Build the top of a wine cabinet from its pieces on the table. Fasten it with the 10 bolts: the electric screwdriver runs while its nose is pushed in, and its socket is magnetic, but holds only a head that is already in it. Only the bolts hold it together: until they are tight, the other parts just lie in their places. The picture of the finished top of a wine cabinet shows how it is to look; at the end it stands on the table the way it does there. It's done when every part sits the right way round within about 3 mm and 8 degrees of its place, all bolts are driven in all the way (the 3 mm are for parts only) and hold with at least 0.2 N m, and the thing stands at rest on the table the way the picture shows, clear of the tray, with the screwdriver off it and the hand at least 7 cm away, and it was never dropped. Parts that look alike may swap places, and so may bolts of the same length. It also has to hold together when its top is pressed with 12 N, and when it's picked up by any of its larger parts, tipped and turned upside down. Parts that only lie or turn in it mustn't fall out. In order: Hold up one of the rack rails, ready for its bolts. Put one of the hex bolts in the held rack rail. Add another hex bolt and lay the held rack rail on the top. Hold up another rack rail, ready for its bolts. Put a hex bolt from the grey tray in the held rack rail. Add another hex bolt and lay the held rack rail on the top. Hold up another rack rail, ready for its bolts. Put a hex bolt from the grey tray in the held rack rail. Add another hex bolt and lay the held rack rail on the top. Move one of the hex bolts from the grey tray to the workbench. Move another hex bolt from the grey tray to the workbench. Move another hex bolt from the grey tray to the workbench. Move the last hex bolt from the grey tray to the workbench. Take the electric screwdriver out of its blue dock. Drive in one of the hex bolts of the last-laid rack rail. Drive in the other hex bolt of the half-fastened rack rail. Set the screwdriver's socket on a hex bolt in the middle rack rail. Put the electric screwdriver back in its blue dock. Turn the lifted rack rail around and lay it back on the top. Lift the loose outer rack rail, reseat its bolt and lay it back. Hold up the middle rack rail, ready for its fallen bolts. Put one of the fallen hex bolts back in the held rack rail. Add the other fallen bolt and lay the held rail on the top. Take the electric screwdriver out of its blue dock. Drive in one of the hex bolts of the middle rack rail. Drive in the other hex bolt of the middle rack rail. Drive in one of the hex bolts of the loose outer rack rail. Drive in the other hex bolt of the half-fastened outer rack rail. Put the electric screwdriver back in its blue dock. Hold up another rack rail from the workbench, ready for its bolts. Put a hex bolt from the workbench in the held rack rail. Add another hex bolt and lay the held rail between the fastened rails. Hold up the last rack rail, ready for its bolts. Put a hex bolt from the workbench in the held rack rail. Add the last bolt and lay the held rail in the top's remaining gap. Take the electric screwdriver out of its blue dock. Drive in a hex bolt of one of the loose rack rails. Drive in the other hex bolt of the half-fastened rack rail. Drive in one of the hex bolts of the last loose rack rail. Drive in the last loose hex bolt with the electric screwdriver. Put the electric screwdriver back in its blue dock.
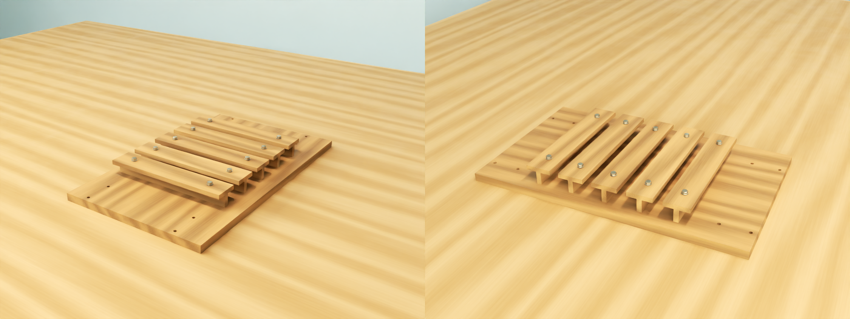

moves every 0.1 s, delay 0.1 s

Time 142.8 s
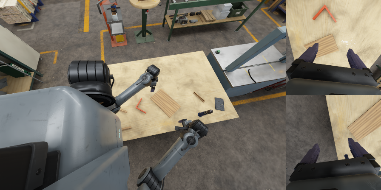C568 R576690256500600498482502598094e509644196 L521689346500600500482500598094e451651290 E579569

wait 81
E493500
E474498
E445497
E414495
E385493
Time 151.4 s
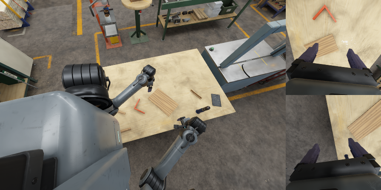C568 R575690260500600498476502597094e512644196 L515689347500600500476500597094e448651287 E571568

E363492
E350491
E347491
E354491
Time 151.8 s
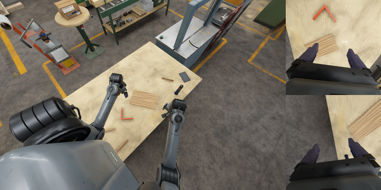C567 R554689290501600498431502573094e530643203 L459688335500600500431500573094e430650251 E537566

E370492
E395494
E428496
hold
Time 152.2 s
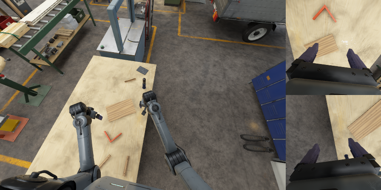C564 R506691311502600499402502519094e538645227 L403690292500600500402500518094e429652207 E505564

hold
hold
hold
hold
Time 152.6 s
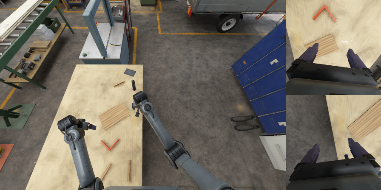C564 R497693308502600499400502501094e543647232 L398692271500600500400500500094e440654192 E500564

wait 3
B503502505
B507505513
B511508523
B515511531
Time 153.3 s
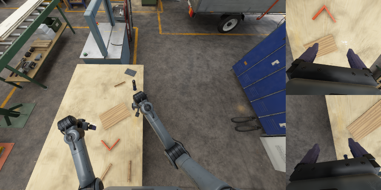C564 R491691311502600499400502498094e539645237 L394690271500600500400500497094e437652193 E500564

B518514539
B522516546
B526519553
B528522560
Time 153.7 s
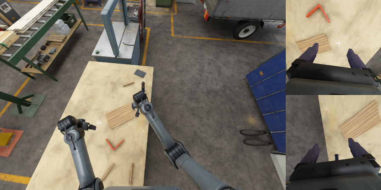C564 R486688317502600499400502496094e534642245 L389687276500600500400500496094e433649199 E500564

B531524565
B533526570
B534528574
B536529577
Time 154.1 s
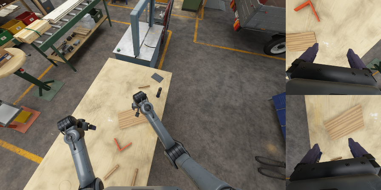C564 R488690314502600499400502494094e536644243 L392689270500600500400500494094e437651194 E500564

B537529579
B537530580
B537530580
B537530580
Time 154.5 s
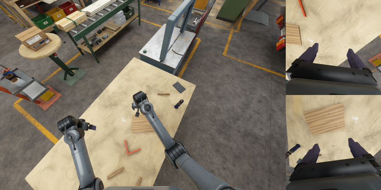C564 R489689315502600499400502494094e537643244 L393688271500600500400500494094e438650195 E500564

B536529577
B535528575
B533526571
B531524566
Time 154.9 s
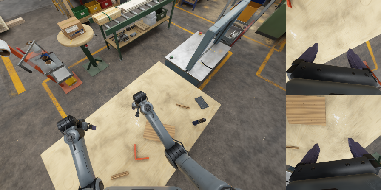C564 R488692313502600499400502495094e536646242 L392691270500600500400500495094e437653194 E500564

B529522561
B526520555
B523518548
B519515540
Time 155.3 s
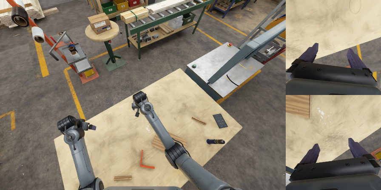C564 R488692312502600499400502496094e537646239 L391691270500600500400500495094e436653193 E500564

B516511533
B512508525
B508505516
hold
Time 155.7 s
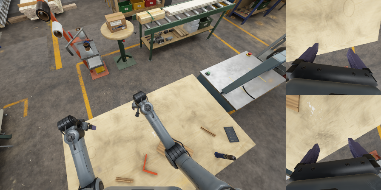C564 R496689314502600499400502499094e544643239 L398688276500600500400500499094e441650197 E500564

hold
hold
hold
hold
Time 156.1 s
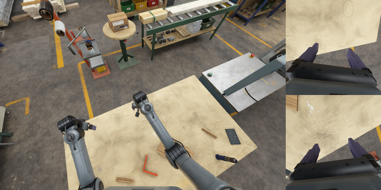C564 R497691310502600499400502500094e544646233 L399690272500600500400500500094e441652193 E500564

hold
hold
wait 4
L500500501
L498498507502500502500
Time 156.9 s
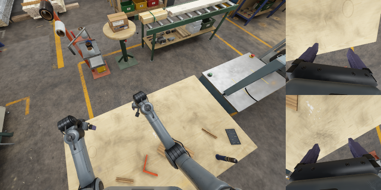C564 R497691310502600499400502500094e544646233 L399690272500600500400500500094e441652193 E500564

L495496515504500504500
L493493524506500506500
L491490534510499507500e492501511
L491485544513500509500
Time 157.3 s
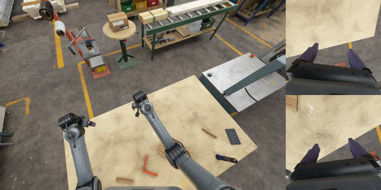C564 R497691310502600499400502500094e544646233 L396687283492599510400492499094e437653196 E500564

L492480553516500510500e487500516
L494474561519500510500
L498467567522501509500
L503459572526502508500e480498523
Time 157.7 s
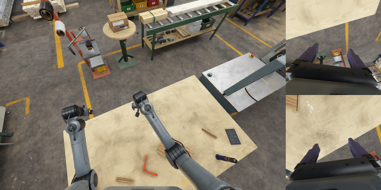C564 R497688311502600499400502499094e545642235 L393673308477590536403478494094e430649205 E500564

L511452576529504506500
L520445575531506503500e476493525
L529440572531508499500e472490526
L538437567531512496500e472488527
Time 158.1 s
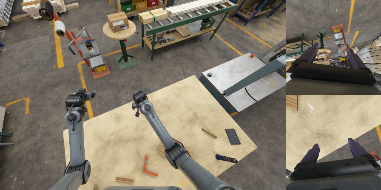C564 R497691310502600499400502500094e544645233 L402652341478564573403476492094e418649216 E500564

L548437558530515492500e473486527
L557439547527519488500e471483526
L561444535523523486500e469480525
L563452522517526484500e468476524
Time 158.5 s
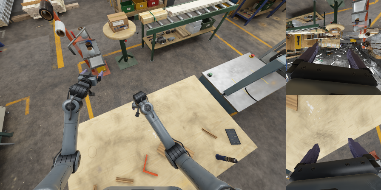C564 R497691310502600499400502500094e544646233 L425625363508531595401491511094e405642228 E500564

L563461508510528483500e468474522
L559470496504529482500e468471520
L551481485497529482500e469470517
L542489476490529483500e470468515
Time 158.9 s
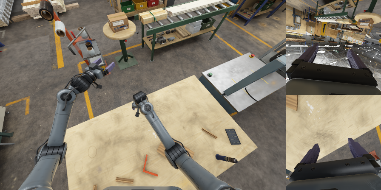C564 R497691310502600499400502500094e544646233 L451612362552516584415515550094e392630237 E500564

L531496470484528484500e472467513
L520500465479526486500e473466510
L509503462475523488500e475467507
L500503461472519489500e478468504
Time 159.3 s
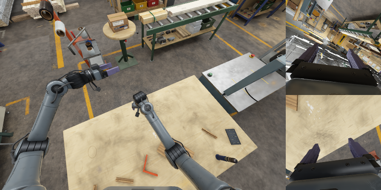C564 R497691310502600499400502500094e544646233 L460611348583521552445549567094e380616241 E500564

L492502461470516491500e480469502
L486500462470514492500e482471500
L483498464470511493500e484473499
L481496467471508495500e486475498
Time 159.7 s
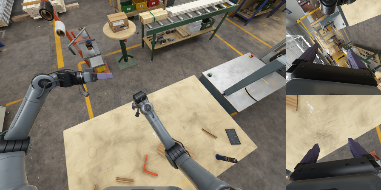C564 R497688311502600499400502499094e545642235 L455608332593527524465581546094e373600240 E500564

L479493471473507496500e488478497
L480492475475505496500e490481497
L482491479478504497500
L485491482482503497500e493486497
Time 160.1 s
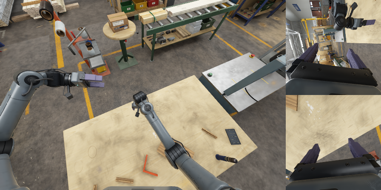C564 R497688311502600499400502499094e545642235 L446605321596527507472595514094e368592239 E500564

L488493486485502498500
L490495490489501499500
L494496494493501499500
Le498496499
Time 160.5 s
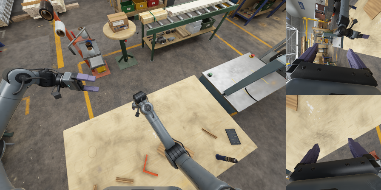C564 R497691310502600499400502500094e544646233 L442606316597525500475597498094e366592238 E500564

hold
hold
hold
hold
hold
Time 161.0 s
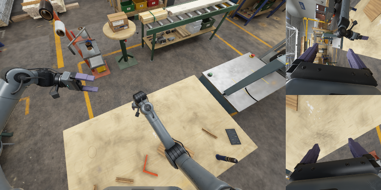C564 R497691310502600499400502500094e544645233 L442605316597525499475597498094e365590238 E500564

R503501502501499500500
R507503506503499499500
R513505510504498498500
R517506514506496497500
R522507517507495496500
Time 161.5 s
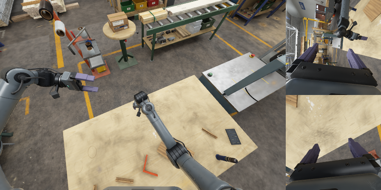C564 R501692313504600504400504497094e549646234 L442605316597525499475597498094e365590238 E500564

R527508520508494495500
R532509524510493495500
R535508526511491495500
R539507526511490494500e534496506
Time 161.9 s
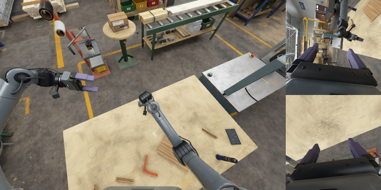C564 R514696323510598518401512488094e560646236 L442605316597525499475597498094e365590238 E500564

R543507527511488493500
R547506527510487493500e541493507
R550505525509486493500
R553502523509485493500e546488504
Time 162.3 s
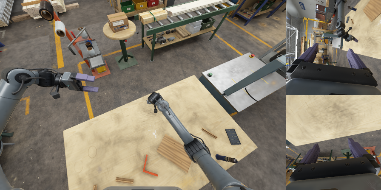C564 R533696336515592536408526472094e579640241 L442603316597525500475597498094e366587237 E500564

R555501520508484493500e549484504
R558500516505484493500e548481502
R560499511503483493500e547478500
R562498506501483494500e548474498
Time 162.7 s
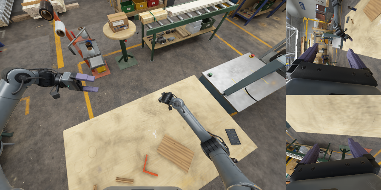C564 R559699343515586549420539455094e599635240 L442606316597525499475597498094e365590238 E500564

R564497499499484494500e547471496
R567494493497485494500e546468494
R568493486495487495500e543466492
R569490481493488496500e540464490
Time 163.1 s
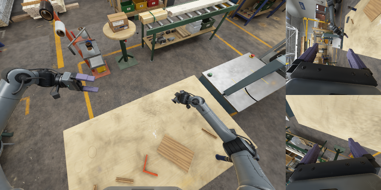C564 R587694344510586550438545435094e621618240 L442603316597525500475597498094e366587237 E500564

R568488474491489496500e537462488
R567484469490492497500e533461486
R566482464489494498500
R563479460489495499500e526460482
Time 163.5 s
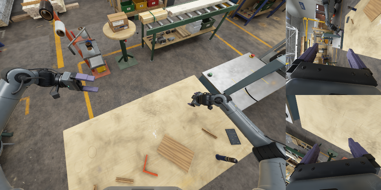C564 R617691329509592539450538422094e635604231 L442606316597525499475597498094e365590238 E500564

R559477457489497500500
R554474456489499501500e519462482
R548473454488501501500
R543472455489502501500
